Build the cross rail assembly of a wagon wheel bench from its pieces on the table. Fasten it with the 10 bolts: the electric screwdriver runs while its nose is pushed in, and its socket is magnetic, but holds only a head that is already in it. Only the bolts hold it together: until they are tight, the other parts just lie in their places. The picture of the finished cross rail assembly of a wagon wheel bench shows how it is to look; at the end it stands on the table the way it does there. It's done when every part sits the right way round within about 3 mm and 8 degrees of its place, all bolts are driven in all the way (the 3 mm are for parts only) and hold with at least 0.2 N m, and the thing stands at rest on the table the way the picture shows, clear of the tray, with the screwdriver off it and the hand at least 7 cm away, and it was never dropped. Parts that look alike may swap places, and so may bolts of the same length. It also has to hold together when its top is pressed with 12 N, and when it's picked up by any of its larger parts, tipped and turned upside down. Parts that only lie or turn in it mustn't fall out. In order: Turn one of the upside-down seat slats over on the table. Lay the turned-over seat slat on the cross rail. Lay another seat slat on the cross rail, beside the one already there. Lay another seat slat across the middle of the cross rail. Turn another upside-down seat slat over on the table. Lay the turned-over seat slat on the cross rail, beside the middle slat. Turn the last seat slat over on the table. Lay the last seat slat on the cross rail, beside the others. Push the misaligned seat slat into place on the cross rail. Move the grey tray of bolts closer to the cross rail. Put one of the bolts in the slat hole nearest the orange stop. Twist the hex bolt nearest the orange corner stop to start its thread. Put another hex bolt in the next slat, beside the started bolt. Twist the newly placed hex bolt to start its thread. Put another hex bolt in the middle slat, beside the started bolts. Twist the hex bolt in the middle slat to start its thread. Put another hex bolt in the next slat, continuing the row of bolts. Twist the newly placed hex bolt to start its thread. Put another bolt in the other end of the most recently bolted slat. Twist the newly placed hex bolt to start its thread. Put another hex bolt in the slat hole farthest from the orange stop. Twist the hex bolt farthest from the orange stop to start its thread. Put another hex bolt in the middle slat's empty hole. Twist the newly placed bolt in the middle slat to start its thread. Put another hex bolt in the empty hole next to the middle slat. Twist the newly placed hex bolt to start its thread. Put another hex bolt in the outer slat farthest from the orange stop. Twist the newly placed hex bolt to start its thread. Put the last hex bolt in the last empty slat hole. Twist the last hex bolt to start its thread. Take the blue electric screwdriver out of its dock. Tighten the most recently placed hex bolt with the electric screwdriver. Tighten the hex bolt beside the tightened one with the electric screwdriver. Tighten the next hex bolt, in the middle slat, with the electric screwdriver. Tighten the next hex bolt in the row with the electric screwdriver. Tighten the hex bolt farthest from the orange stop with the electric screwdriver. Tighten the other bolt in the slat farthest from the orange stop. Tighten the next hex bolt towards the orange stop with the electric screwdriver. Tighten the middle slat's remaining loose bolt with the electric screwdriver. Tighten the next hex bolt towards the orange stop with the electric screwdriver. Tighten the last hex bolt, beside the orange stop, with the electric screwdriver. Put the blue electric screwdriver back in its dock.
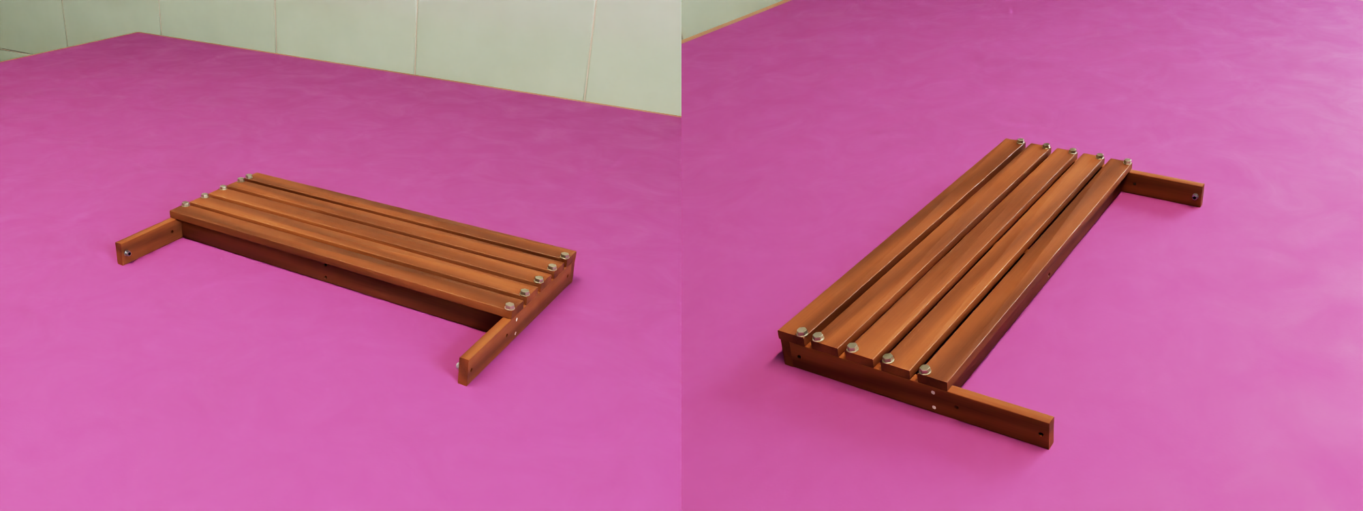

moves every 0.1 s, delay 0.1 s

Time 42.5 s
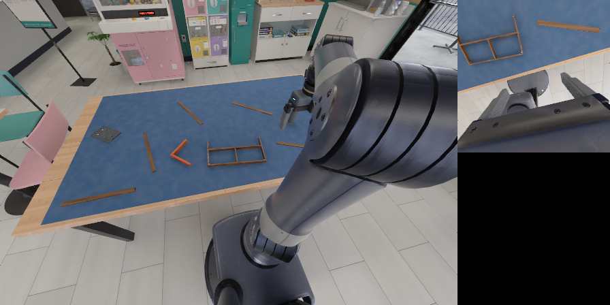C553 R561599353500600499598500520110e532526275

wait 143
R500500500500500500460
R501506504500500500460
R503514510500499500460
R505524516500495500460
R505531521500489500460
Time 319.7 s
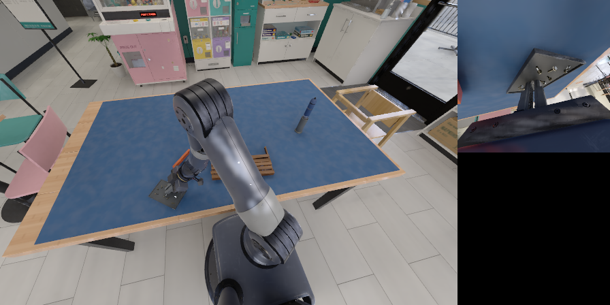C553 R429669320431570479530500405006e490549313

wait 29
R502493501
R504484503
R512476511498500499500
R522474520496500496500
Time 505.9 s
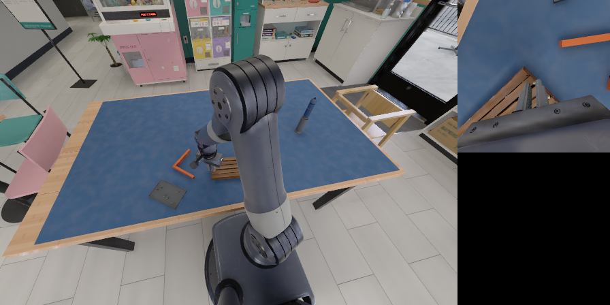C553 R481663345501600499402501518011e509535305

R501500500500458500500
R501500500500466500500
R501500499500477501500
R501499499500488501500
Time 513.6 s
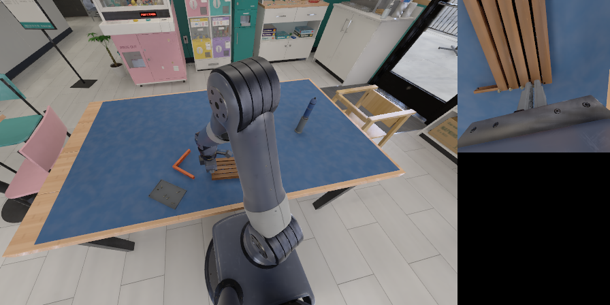C553 R480665345500600500503500400006e508536306

R500501499500553500500
R500501499500545501500
R500501499500535501500
R500500499499520500500
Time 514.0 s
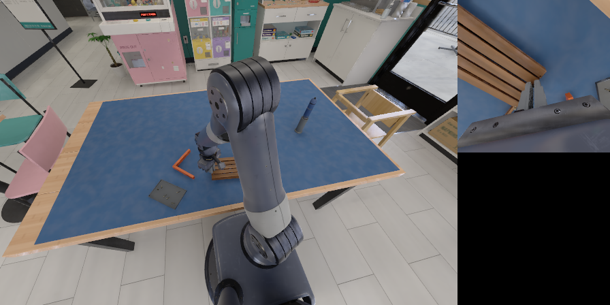C553 R480665345500600500439500421006e508536306

R500499499499507500500
hold
hold
R501499500
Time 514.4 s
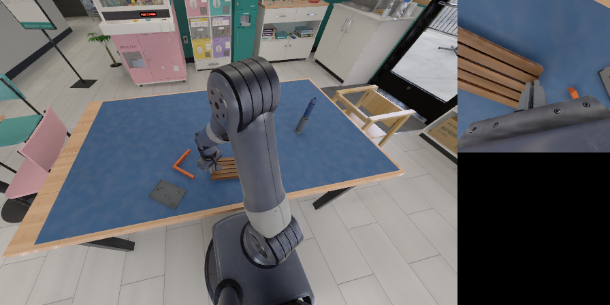C553 R480665345500600499434500425006e508536306

hold
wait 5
R501499500501500500505
hold
R501500499500499500500
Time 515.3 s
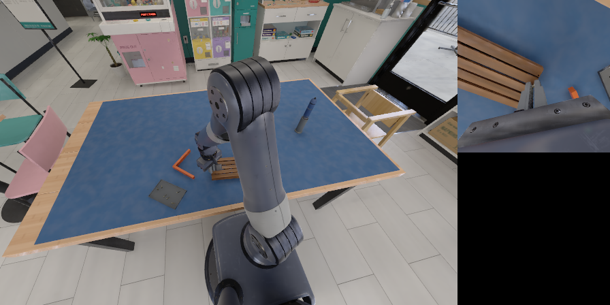C553 R480665345500600500434500425011e508536306

R500500499500489500500
R500499500500476500500
R501499500500462500500
R501499500500452500500
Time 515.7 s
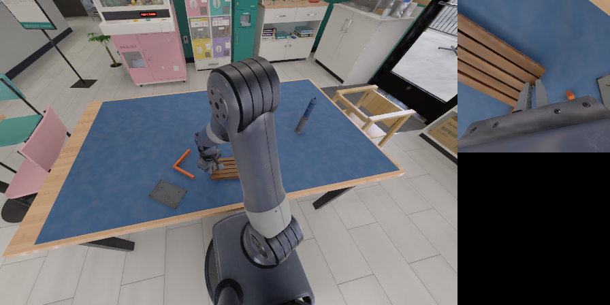C553 R480665345500600500455500411011e508536306

R501499500500448500500
R501500500500446500500
R501500499501446500500
R500500499501445500500
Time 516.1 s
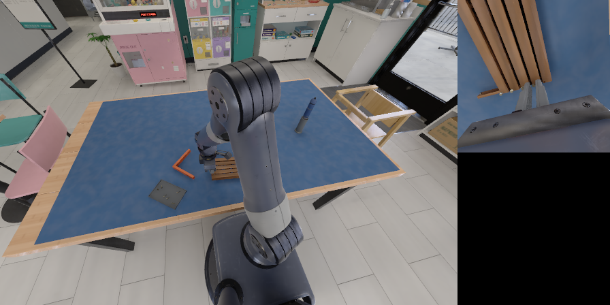C553 R480665345500600500532499405011e508536306

R500499499500445500500
R501499500500445500500
R501499500500445500500
R501500500500445500500
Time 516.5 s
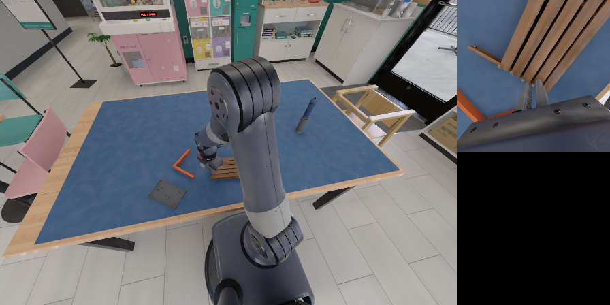C553 R480665345500600500592500460011e508536306

R501500500500445500500
R501500500501445500500
R500499500501446500500
R500499500500447500500
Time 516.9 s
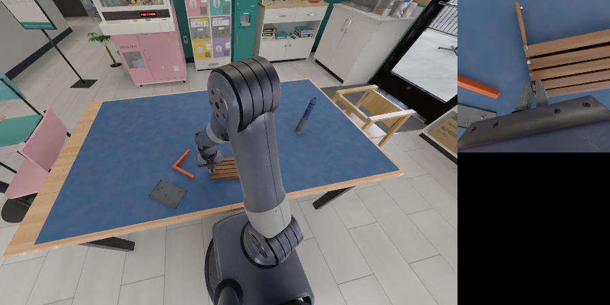C553 R480665345500600500591500541011e508536306

R501499500500446500500
R501500499500446500500
R501500499501446500500
R501500500501447500500
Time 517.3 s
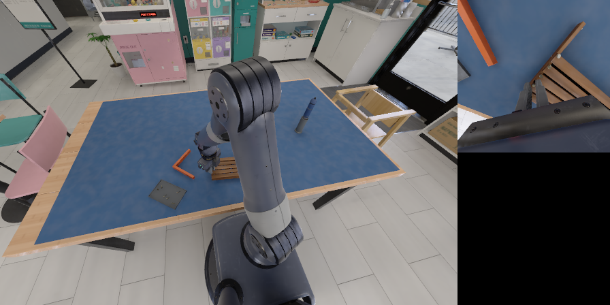C553 R480665345500600499531501595011e508536306

R501499500500455500500
R500499500500464500500
R501500500500480500500
R501500499500493500500
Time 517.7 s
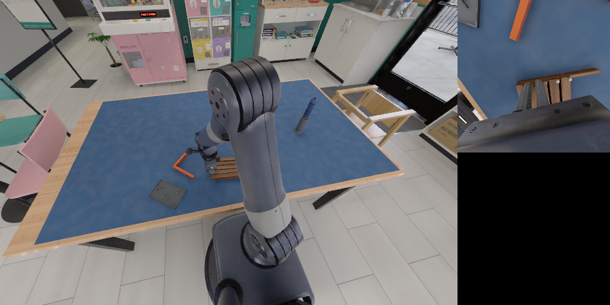C553 R480665345500600499470501595011e508536306

hold
R501499500501500500496
hold
R500500500500501500497
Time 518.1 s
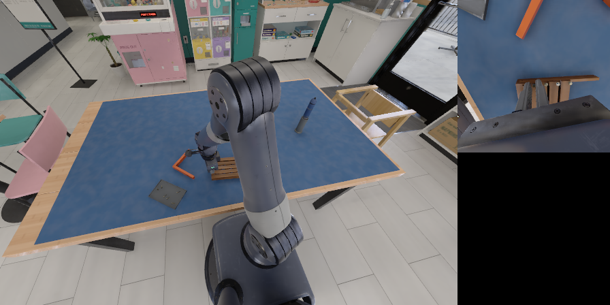C553 R480665345500600500467500595007e508536306

hold
hold
R500500499500500500497
R500501499500501500500
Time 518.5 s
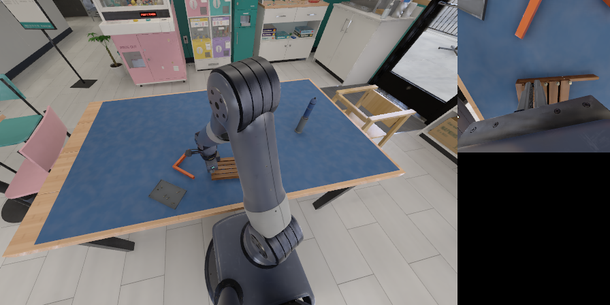C553 R480665345501600500468501595006e508536306

R500501499500511501500
R500501499500523501500
R500501499499537500500
R500501499499548500500
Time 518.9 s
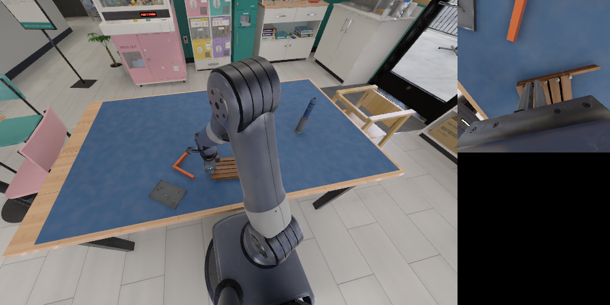C553 R480665345501600500501500600006e507536306

R500501499500552501500
R500501499500554501500
R500501499499555501500
R501501499499554500500
